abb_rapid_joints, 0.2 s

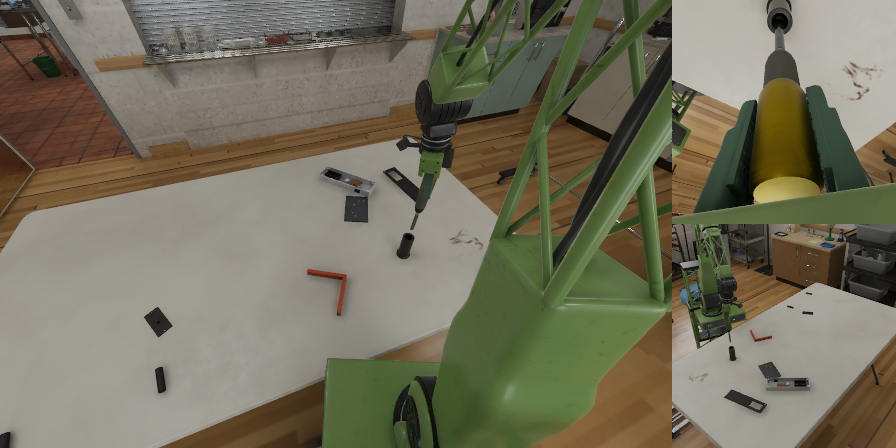R joints 0 12 131 -11 40 -61, 552 -32 292, -4 -12 -99, 94 -35 0, 34. Torso joints 587. Base. Head 2 48. Camera 19 197 747, 67 2 -74, 3 -100 0
MoveAbsJ [0.1,12.0,130.9,-11.5,40.4,-61.4], vmax, fine, tool0;
g_MoveTo 34.1;
Set_torso [586.9];
Set_base [0.0,0.0,0.0];
Set_head [1.9,47.9];

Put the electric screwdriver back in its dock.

MoveAbsJ [0.1,12.0,130.8,-11.4,40.5,-61.4], vmax, fine, tool0;
g_MoveTo 0.0;
